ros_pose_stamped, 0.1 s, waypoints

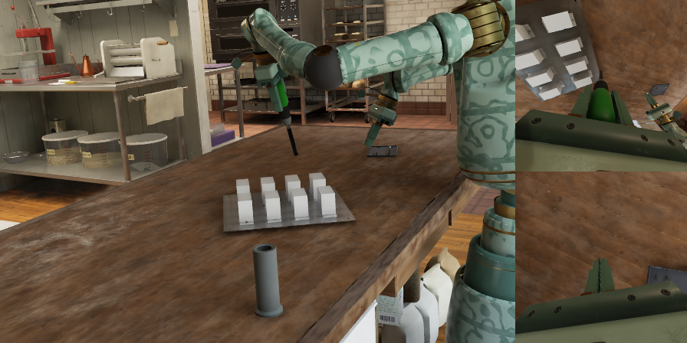R 476 -190 75, 36 27 -89, 61 -80 1, 2. L 562 205 260, -4 -32 -95, 14 -94 31, 34. Base. Camera -203 1546 476, 52 -82 -25, -85 -52 -7
right_pose: {position: {x: 0.4761, y: -0.1897, z: 0.0751}, orientation: {x: -0.922, y: -0.312, z: -0.219, w: 0.071}}
right_gripper: {position: 0.0016}
left_pose: {position: {x: 0.5622, y: 0.2050, z: 0.2603}, orientation: {x: 0.985, y: 0.065, z: -0.030, w: 0.160}}
left_gripper: {position: 0.0343}
base: {forward: 0.0000, left: 0.0000, turn_left: 0.000}

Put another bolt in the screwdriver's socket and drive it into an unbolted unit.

right_pose: {position: {x: 0.4640, y: -0.1232, z: 0.0807}, orientation: {x: -0.873, y: -0.385, z: -0.274, w: 0.121}}
right_gripper: {position: 0.0000}
left_pose: {position: {x: 0.5426, y: 0.1446, z: 0.2563}, orientation: {x: 0.973, y: -0.026, z: -0.064, w: 0.221}}
left_gripper: {position: 0.0009}
base: {forward: -0.0006, left: 0.0005, turn_left: 0.000}
